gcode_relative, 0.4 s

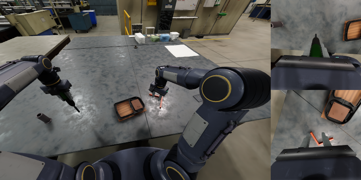R 440 -228 174, 1 0 -100, 77 64 1, 40. L 443 332 269, 0 -1 -100, 0 -100 1, 30. Base. Head -9 46. Camera 52 -9 685, 68 -11 -72, -16 -99 0

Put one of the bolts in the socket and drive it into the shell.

T1 G91 G1 X0.2 Y-0.6 Z-0.2
T2 G91 G1 X0.2 Y-0.7 Z0.1 A0.0 B0.0 C0.0 S0.3
M100 (base) -11.0 -120.5 0.0
